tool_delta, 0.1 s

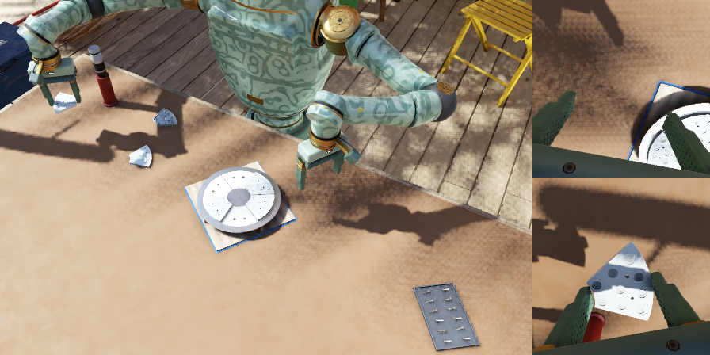R -575 845 1049, 0 100 0, -98 0 -18, 64. L 130 855 766, 0 100 0, -87 0 -50, 96. Base. Camera 976, 0 75 66, 100 0 0

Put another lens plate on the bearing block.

R505494492500500501494 L500500500
